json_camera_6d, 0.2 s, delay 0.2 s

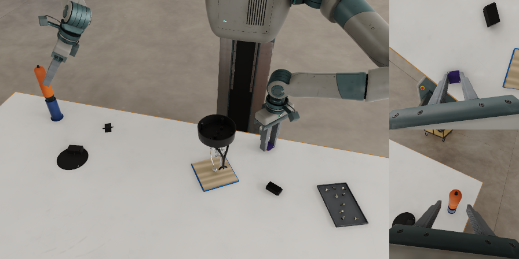R -512 -192 1193, -56 64 53, -9 -68 73, 76. L 258 52 1185, 1 73 69, -82 40 -41, 33. Base. Camera 1626, -1 -73 -68
{"right": {"position": [-0.512, -0.192, 1.193], "rotation": [-0.823, -0.362, -0.438, -0.090, -0.678, 0.729], "gripper": 0.076}, "left": {"position": [0.258, 0.052, 1.185], "rotation": [0.575, 0.559, -0.598, -0.818, 0.399, -0.415], "gripper": 0.033}, "base": [0.000, 0.000, 0.000]}

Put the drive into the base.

{"right": {"position": [-0.511, -0.192, 1.193], "rotation": [-0.823, -0.362, -0.438, -0.090, -0.678, 0.729], "gripper": 0.076}, "left": {"position": [0.257, 0.044, 1.178], "rotation": [0.575, 0.559, -0.598, -0.818, 0.398, -0.416], "gripper": 0.023}, "base": [0.000, 0.000, 0.000]}
